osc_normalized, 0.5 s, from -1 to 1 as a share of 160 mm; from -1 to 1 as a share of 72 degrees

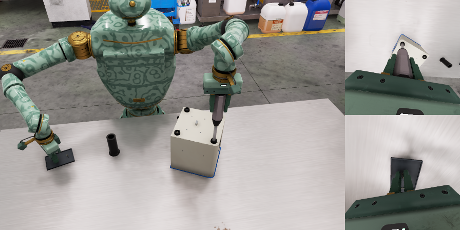R 493 -354 779, 0 0 -100, -76 -65 0, 9. L 601 291 1111, 0 0 -100, -9 -100 0, 34. Base. Camera 1255 89 1667, -75 6 -66, 8 100 0

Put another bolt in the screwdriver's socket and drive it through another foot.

[0.004, -0.003, -0.043, 0.000, 0.000, 0.000, 0.83, 0.000, 0.000, 0.000, 0.000, 0.000, 0.000, 0.57, 0.000, 0.000, 0.000]
